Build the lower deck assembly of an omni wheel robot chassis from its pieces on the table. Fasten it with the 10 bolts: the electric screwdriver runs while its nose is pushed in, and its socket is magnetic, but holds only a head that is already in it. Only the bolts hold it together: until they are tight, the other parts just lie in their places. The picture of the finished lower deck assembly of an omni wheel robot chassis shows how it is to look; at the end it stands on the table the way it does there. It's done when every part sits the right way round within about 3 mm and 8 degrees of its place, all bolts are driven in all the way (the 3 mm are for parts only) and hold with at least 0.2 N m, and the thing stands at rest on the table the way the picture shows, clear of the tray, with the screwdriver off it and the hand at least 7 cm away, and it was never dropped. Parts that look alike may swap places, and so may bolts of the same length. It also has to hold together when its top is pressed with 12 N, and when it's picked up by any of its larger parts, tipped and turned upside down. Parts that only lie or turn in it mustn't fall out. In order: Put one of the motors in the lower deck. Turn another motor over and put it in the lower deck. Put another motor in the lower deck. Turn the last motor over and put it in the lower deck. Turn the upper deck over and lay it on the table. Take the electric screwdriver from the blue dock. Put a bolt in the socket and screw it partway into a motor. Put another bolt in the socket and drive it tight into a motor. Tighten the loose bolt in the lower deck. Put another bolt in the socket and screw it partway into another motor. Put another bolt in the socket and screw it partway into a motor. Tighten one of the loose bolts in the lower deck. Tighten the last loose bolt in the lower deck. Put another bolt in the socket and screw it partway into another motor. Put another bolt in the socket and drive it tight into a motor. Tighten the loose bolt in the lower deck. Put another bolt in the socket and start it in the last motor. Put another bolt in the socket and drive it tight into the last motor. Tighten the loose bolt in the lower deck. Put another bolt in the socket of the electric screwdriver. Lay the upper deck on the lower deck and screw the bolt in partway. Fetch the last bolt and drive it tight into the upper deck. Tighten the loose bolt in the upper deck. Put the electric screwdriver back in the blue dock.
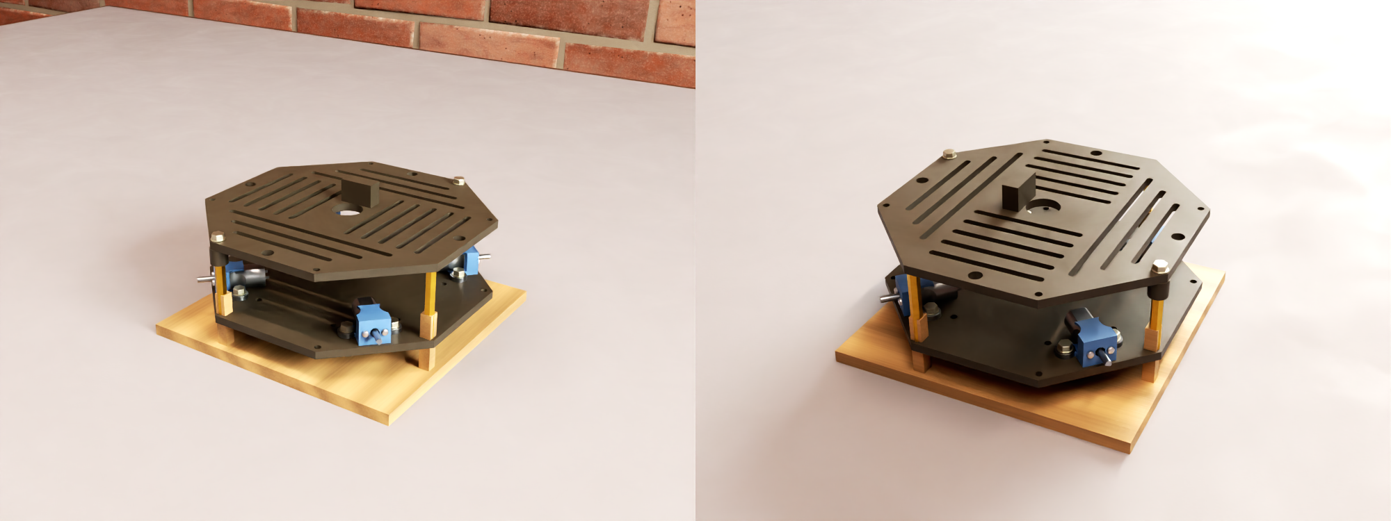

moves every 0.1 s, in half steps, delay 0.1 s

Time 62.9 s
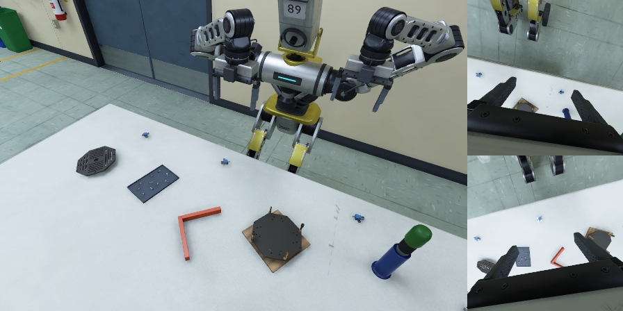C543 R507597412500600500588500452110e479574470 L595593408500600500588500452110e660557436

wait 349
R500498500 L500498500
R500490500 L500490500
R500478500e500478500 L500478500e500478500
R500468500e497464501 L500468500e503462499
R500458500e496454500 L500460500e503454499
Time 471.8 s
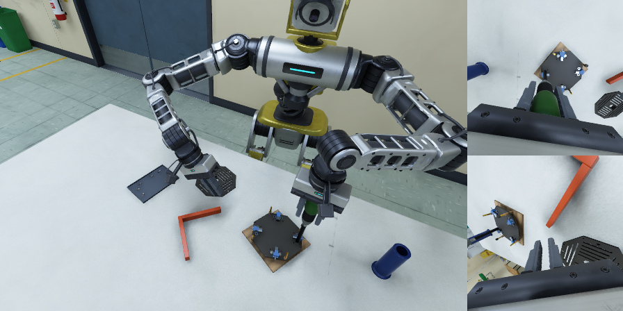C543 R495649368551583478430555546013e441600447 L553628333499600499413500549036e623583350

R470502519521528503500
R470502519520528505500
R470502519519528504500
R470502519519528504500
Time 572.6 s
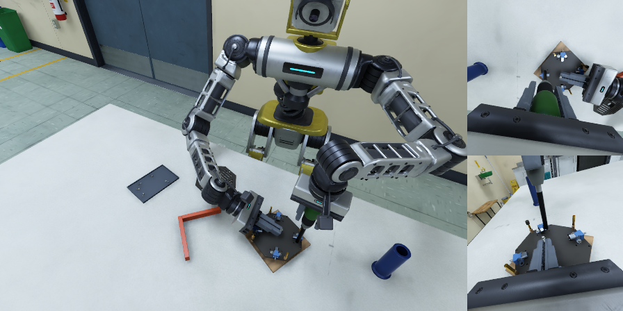C543 R542656339586537464462500408002e474632428 L553629331500600506413498548036e620587350

hold
hold
hold
L501510498500502500500
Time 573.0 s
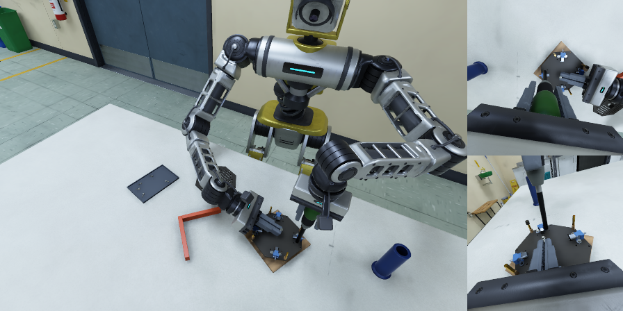C543 R542656339586537464462500408002e474632428 L552629331501600506412498548036e619587350

hold
hold
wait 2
L500506500
L500502500
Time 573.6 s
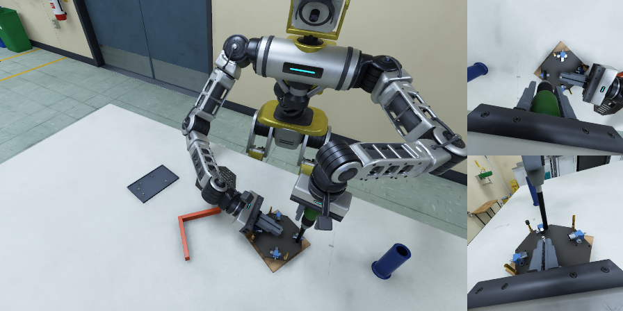C543 R542656339586537464462500408002e474632428 L552629331501600506413498549036e619587350

L500500500
L500498500
hold
hold
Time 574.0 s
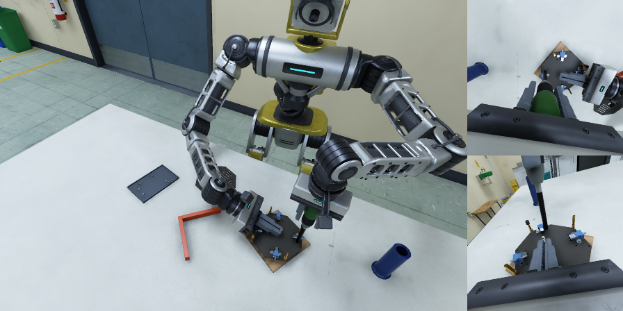C543 R542656339586537465462500408002e474632428 L552628331501600506413498549036e619586350

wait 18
R499512502 L501498498
R496514502 L501494498
R496516502 L499490497
L500486500
L501484505493500500500
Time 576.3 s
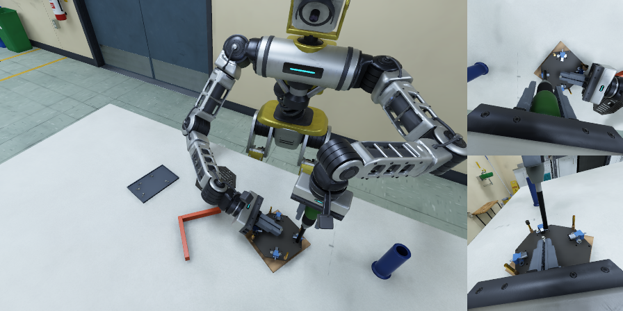C543 R542656339586536464462500408002e474632428 L553628330500600506413498549036e620586350

L502482513486500503500
R499514502 L504486521489500503500
R499512502 L505494526
R499510502 L505502526
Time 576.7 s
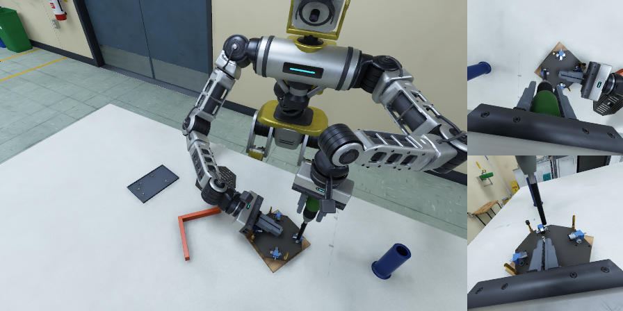C543 R542656339586536464462500408002e474632428 L553624334499600498413500549036e622585350

R500508500 L504506524
L502506513
L501506503
L500508500
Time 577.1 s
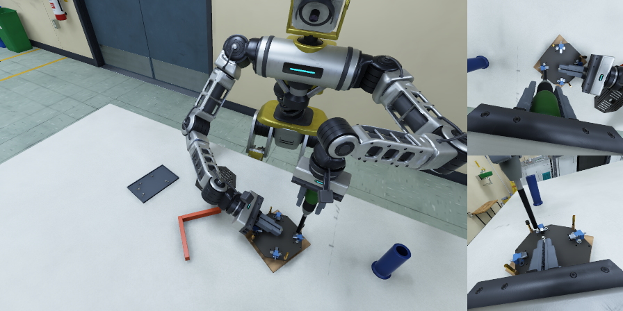C543 R542656339586537465462500408002e474632428 L554625338499600498413500549036e624586350

L501506498
L499504497
hold
hold
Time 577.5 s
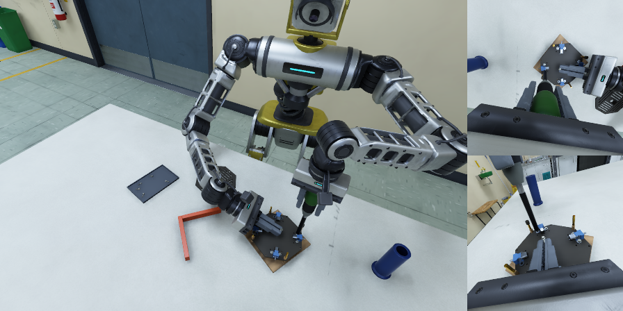C543 R542656339586537465462500408002e474632428 L554627338499600499413500549036e624587350

hold
L500502500
L501504498
hold
hold
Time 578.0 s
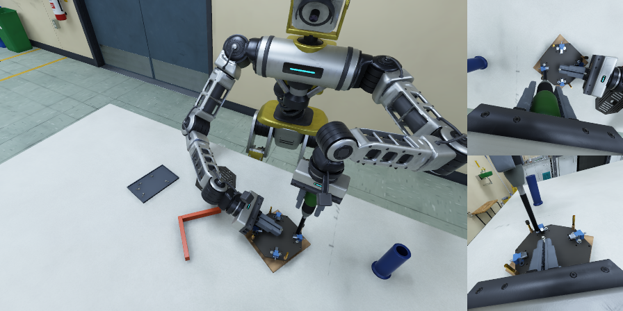C543 R542656339586537465462500408002e474632428 L554627338499600499413500549036e624587350

hold
hold
Re487490495
hold
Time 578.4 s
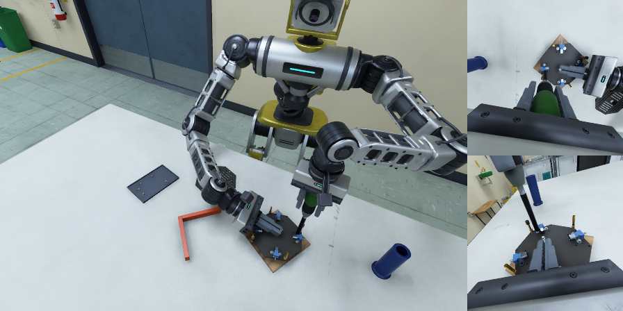C543 R542656339586537465462500408002e474632428 L554627338499600499413500549036e624587350

hold
hold
hold
hold
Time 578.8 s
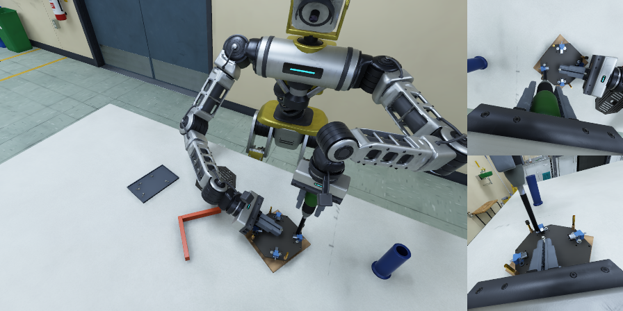C543 R542656339586537465462500408002e472631427 L554627338499600499413500549036e624587350

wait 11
L498508499
L498512499
hold
L500508500
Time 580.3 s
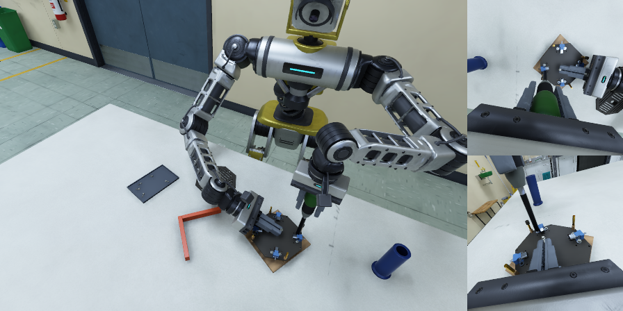C543 R542656339586537464462500408002e472631427 L554628338499600498413500549036e624587350

hold
hold
L500502500
L500498500
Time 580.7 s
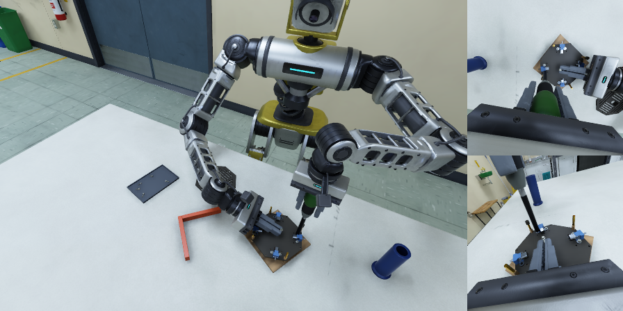C543 R542656339586537464462500408002e472631427 L554628338499600498413500549036e624587350

hold
hold
hold
hold
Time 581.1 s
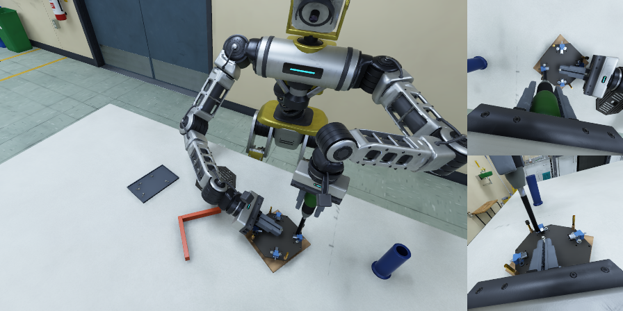C543 R542656339586537465462500408002e472631427 L554628338499600498413500549036e624587350

hold
hold
hold
L500506500
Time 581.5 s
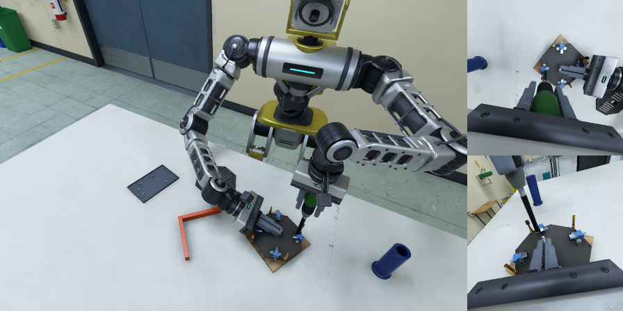C543 R542656339586537465462500408002e472631427 L554628338499600498413500549036e624587350

L500510500
L501510503497500501500
L501508505496500500500
L501508505495500501500
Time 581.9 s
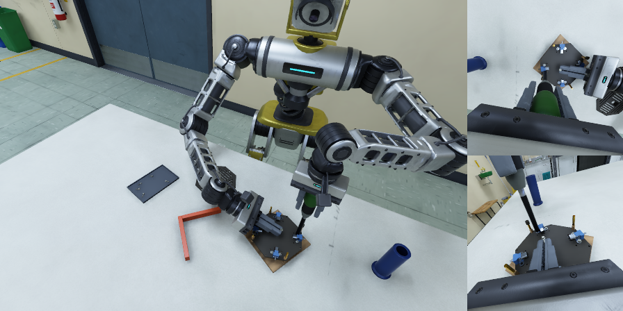C543 R542656339586537464462500408002e472631427 L554628338499600497413501549036e624587350

L501508505496500502500
L501508505496500502500
L501508505497500501500
hold
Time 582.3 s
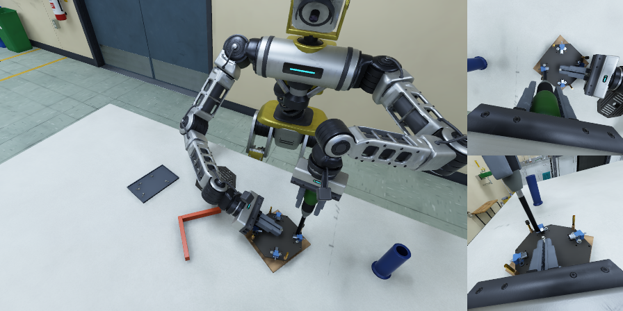C543 R542656339586537464462500408002e472631427 L554628340498600492413502549036e626588351

hold
hold
hold
L500508500
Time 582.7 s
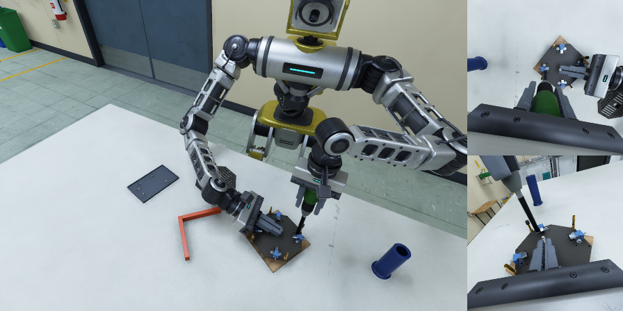C543 R542656339586537464462500408002e472631427 L554628340498600492413502549036e626588351

hold
hold
L499508502
hold
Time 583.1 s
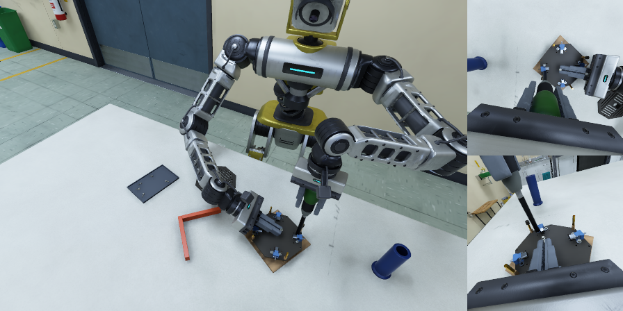C543 R542656339586537464462500408002e472631427 L554629340498600492413502549036e626588351

L500508500
L500508500
hold
hold
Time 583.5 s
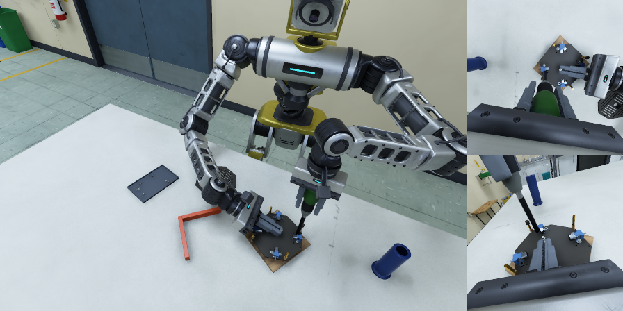C543 R542656339586537464462500408002e472631427 L554629340498600492413502549036e626588351

hold
hold
L500508500
hold
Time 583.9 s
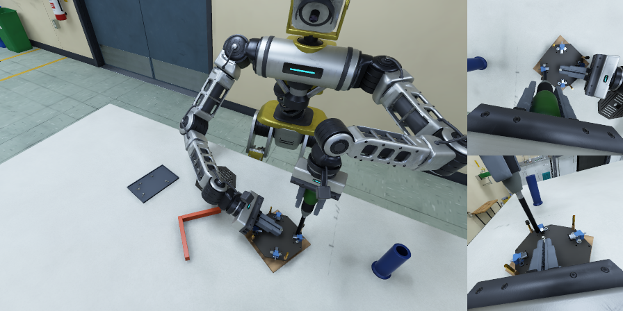C543 R542656339586537464462500408002e472631427 L554629340498600492413502549036e626588351

hold
L499508502
hold
hold
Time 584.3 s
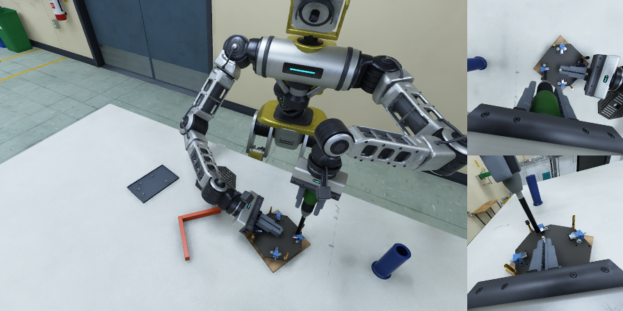C543 R542656339586537464462500408002e472631427 L554629340498600492413502548036e626588351

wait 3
L500504500
L500500500
L500498500
L500498500
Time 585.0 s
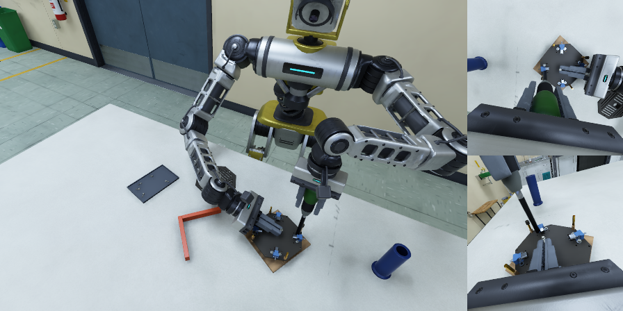C543 R542656339586537464462500408002e472631427 L554628340498600492413502549036e626588351

hold
hold
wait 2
Le499508502
L500498500500500500500
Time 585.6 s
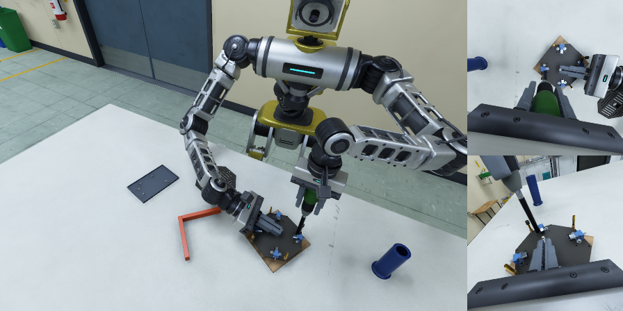C543 R542656339586537465462500408002e472631427 L554628340498600492413502549036e626588351

hold
hold
L500498500
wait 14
R499512502 L500496500
R496516502 L499494502
L501490503
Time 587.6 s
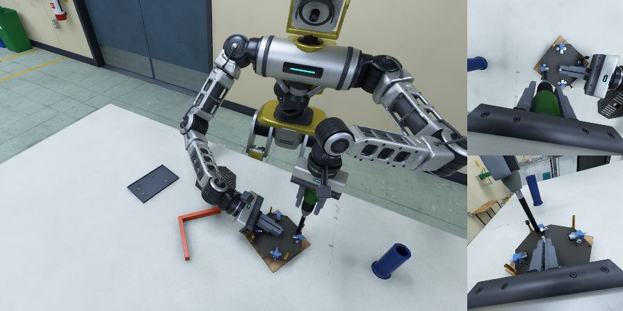C543 R542656339586537464462500408002e473631427 L554628340498600492413502549036e626589351

L502482501
L502472497503500502500
L503466495506500506500
R499514502 L503464490509500512500
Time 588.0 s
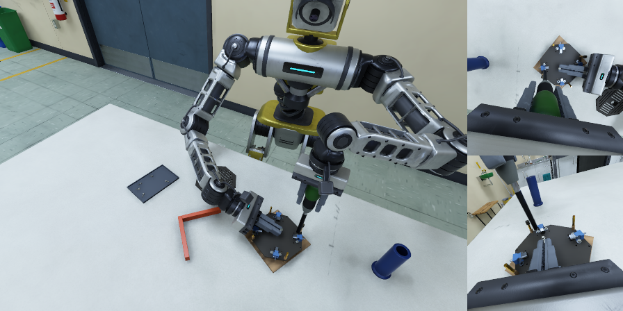C543 R542656339586536464462500408002e473631427 L554625340497600493413501549036e626587351

R499512502 L499470483515500518500
R499510502 L486484480517500522500
R499508502 L475496483517502522500
L478504487513502517500
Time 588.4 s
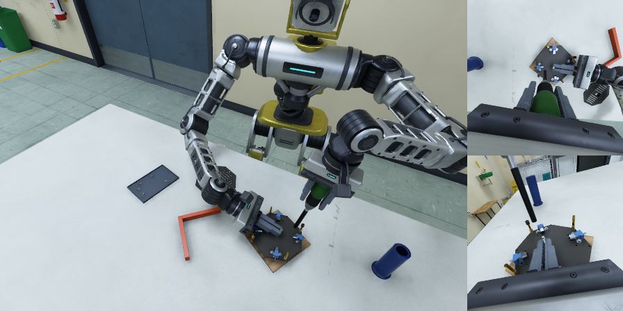C543 R542656339586537464462500408002e472631427 L553619337484599502414485548036e629587351

L486508492507500511500
L493504496
L498500499502500501500
hold
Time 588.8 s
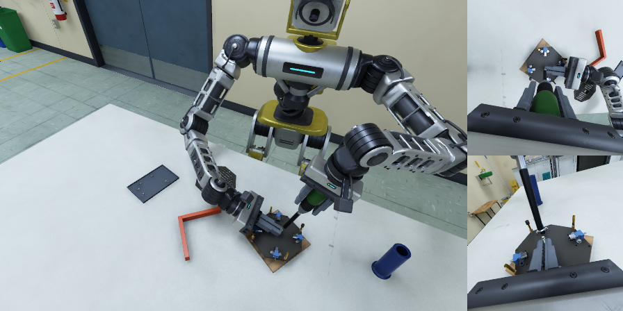C543 R542656339586537464462500408002e472631427 L550620335475597509416474547036e629589351

hold
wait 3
L498498499499500502500
hold
hold
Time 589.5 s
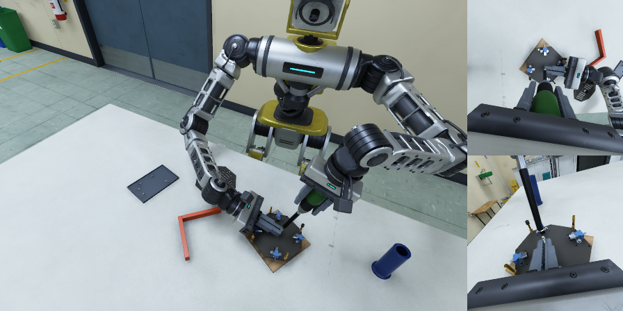C543 R542656339586537464462500408002e472631427 L550620335475596509416474547036e629589351

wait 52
L500500500
L500508500
L499516502
L497514501
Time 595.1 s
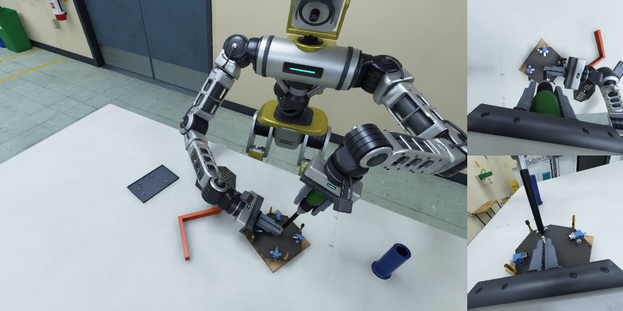C543 R542656339586537464462500408002e472631427 L550621335475596509416474547036e629590351

R499506502 L497510501
L497508501
L497506501
L497504501
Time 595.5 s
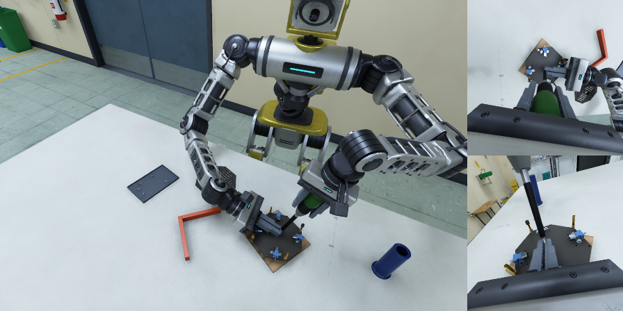C543 R542656339586537464462500408002e472631427 L549624336475596509416474547036e629591352

L497506501
L497510501
L496512502
L496514502
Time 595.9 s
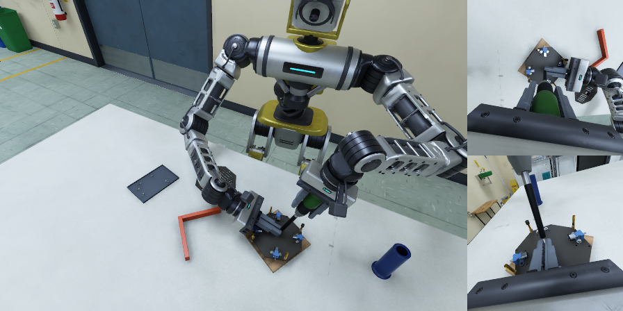C543 R542656339586537464461500408002e472631427 L549624336475596509416474547036e629591352

L495516501
hold
hold
L500502500
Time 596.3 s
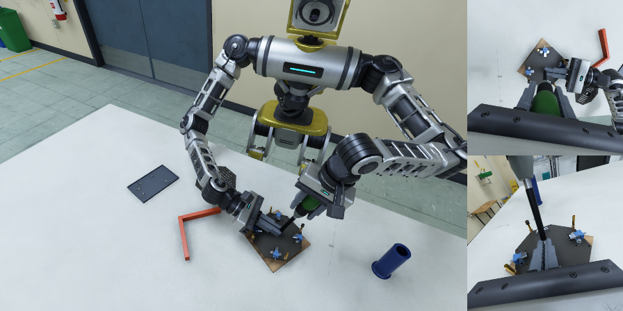C543 R542656339586537464461500408003e472631427 L549626336475596509416474547036e628592352

L500496500
hold
hold
hold
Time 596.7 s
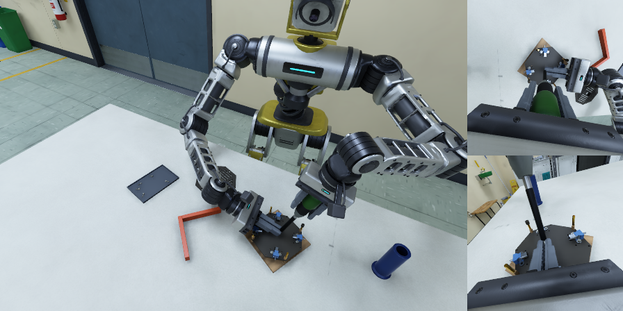C543 R542656339586537464461500408002e472631427 L549625336475597509416474547036e629592352

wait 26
R502508501502500501514
R502508501502500501511
hold
hold
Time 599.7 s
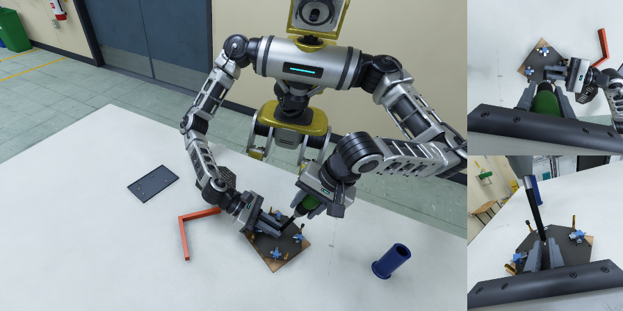C543 R542656339586537464461500408014e472631427 L549625336475596509416474548036e629592352

hold
L501494498
L503490499
L502478501498500496500
